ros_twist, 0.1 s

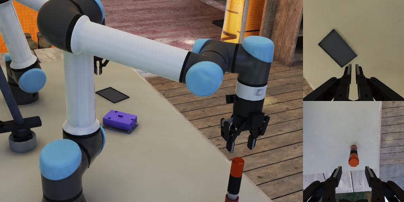R 511 -644 287, -1 0 -100, 99 -10 -1, 57. L 412 343 130, 1 -1 -100, -94 34 -1, 10. Camera -117 -1371 876, 39 80 -45, 91 -41 4

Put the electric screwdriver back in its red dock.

finished: true
